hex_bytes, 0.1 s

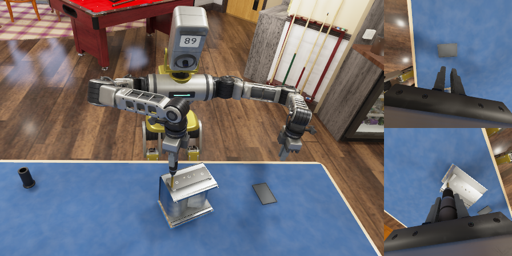R 7 654 620, 2 100 0, 26 -1 97, 30. L 457 738 763, 0 100 0, -1 0 -100, 13. Base. Camera 1759, 7 63 77, 99 -11 0

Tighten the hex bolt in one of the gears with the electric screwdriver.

8137FD7FF800800800D1B800800800800800800E13800800800
